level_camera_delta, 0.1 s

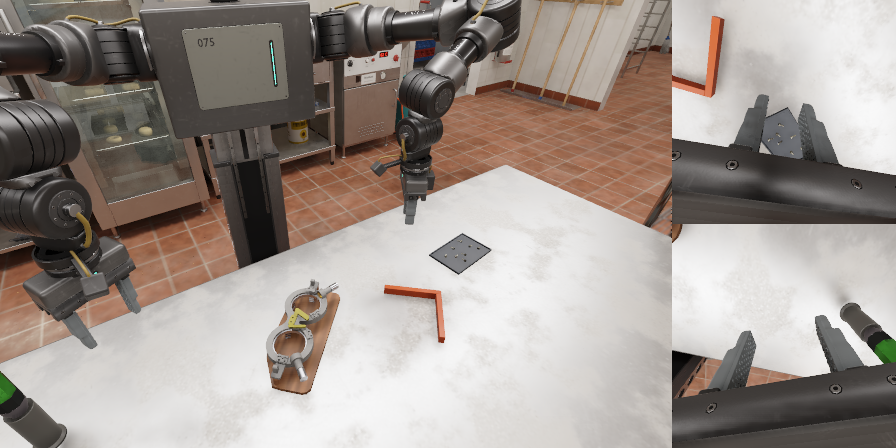R -346 428 343, 0 100 0, -49 -1 -87, 62. L 167 489 702, 0 100 0, 6 0 100, 32. Base. Camera 642, -1 59 81, 100 2 0

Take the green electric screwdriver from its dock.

R459483480500519500500 L500500500 B500500500
